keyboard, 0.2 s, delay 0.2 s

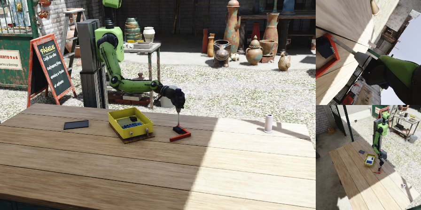R 109 660 1670, 18 15 -97, 97 14 20, 0, tips 37 65 102, 19 34 72, 6 34 71, -9 30 67. Base. Camera 1590, -1 37 93, 100 3 0

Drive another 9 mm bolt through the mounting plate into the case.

> a1 r7 s10 e1
